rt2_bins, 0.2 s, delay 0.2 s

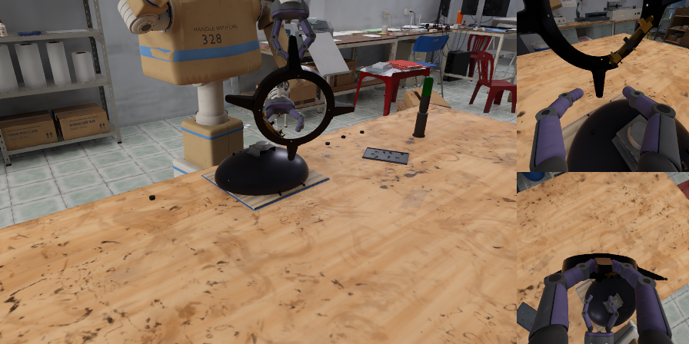R 546 -192 394, 43 -38 -82, -67 -74 0, 15, tips 0 -16 144, 0 16 146. L 466 -119 169, 71 -63 -31, -67 -74 0, 60, tips 0 38 146, 0 -38 147. Base. Camera 1138 -950 542, -61 66 -43, 73 68 0

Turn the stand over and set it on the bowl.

0 128 128 128 128 128 128 255 128 128 128 128 128 128 140 121 123 128 128 128 134 128 128 128 128 128 128 128 128 128
